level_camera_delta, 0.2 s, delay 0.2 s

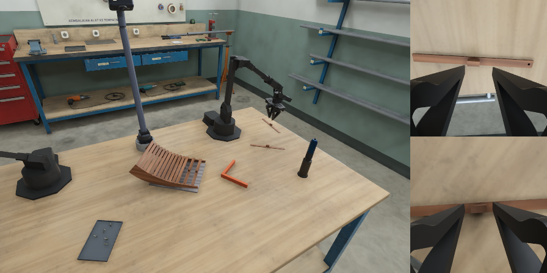R -721 728 267, 10 95 28, 94 0 -35, 32. L 453 694 1319, 0 100 0, -37 0 93, 32. Camera 751, 2 54 84, 100 -4 0

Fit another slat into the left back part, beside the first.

R500503500500500500501 L500500500
